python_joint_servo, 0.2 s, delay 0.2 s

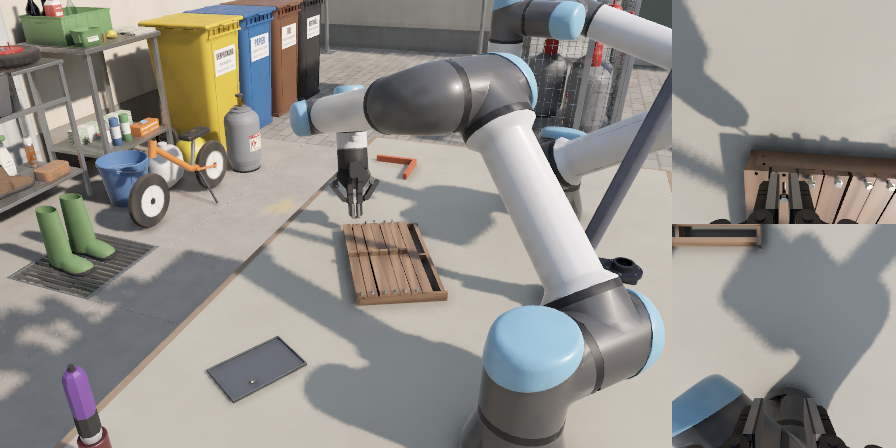R joints -18 -56 131 75 90 -45, 219 -331 1023, -1 0 -100, 45 -89 0, 30. L joints 42 48 60 92 95 164, 515 -145 824, -15 26 -95, -86 -52 0, 6. Camera 72 1046 1454, 34 -82 -47, -93 -38 -2
right.servo_j([-0.315, -0.982, 2.285, 1.301, 1.572, -0.778])
right.gripper.move(0.030)
left.servo_j([0.736, 0.843, 1.051, 1.604, 1.659, 2.861])
left.gripper.move(0.006)

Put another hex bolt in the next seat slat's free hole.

left.servo_j([0.736, 0.847, 1.057, 1.617, 1.659, 2.861])
left.gripper.move(0.005)
